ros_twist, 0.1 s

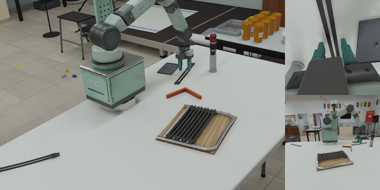R 82 480 32, 0 0 -100, -95 -30 0, 42. Camera 1361 -1194 1006, -62 63 -47, 74 67 -8

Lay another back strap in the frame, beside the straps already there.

twist: {linear: {x: 0.000, y: 0.001, z: -0.036}, angular: {x: 0.00, y: 0.00, z: 0.00}}
gripper: {position: 0.042}
